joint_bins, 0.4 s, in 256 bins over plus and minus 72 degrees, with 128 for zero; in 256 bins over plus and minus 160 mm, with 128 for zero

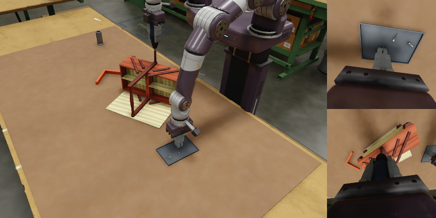R joints -2 10 23 129 1 18 -1, 325 -178 303, 0 0 -100, -4 100 0, 34. L joints 0 70 32 62 0 16 -97, 468 186 16, -1 0 -100, 99 -13 -1, 2. Torso joints 838. Base. Camera 944 728 802, -45 -62 -64, -80 59 0

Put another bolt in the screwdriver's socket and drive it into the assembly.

128 127 127 128 128 129 128 0 128 127 128 129 128 128 128 0 128 128 128 128
